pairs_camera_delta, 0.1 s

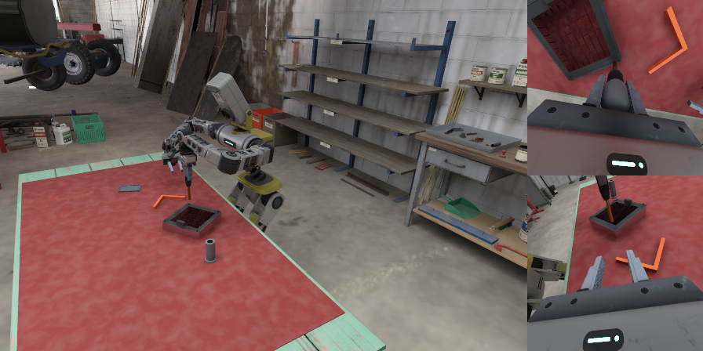R -477 -30 1898, 39 71 -58, -90 16 -42, 40. L -368 5 1685, -3 91 40, -53 -36 77, 34. Base. Camera 894, 3 -91 -40

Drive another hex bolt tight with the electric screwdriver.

R: position x=+0 y=+0 z=+0 rotation rx=+0.2 ry=+0.1 rz=+0.1 | L: position x=+30 y=-1 z=-16 rotation rx=+0.1 ry=+0.1 rz=+0.0 grip=-10 | base forward=+0 left=+0 turn_left=+0.0
